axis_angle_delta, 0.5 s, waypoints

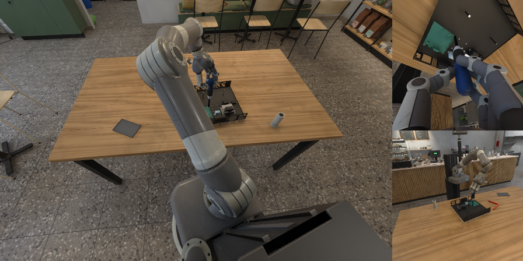R 610 -192 207, -26 -26 -93, 42 -90 14, 25, tips 0 -15 174, 30 5 173, 0 33 180, -30 9 176. Base. Head -22 57. Camera 5 131 781, 51 -20 -84, -37 -93 0

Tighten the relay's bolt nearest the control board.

position: 0.0 0.0 -0.3; rotation: 0.92 0.39 -0.09 0.2; gripper: 1.0; thumb: 0.0 1.8 -0.8; index: 0.0 0.0 0.0; middle: 0.0 -3.5 -1.2; ring: 0.0 -0.1 0.0
head: 0.1 0.0
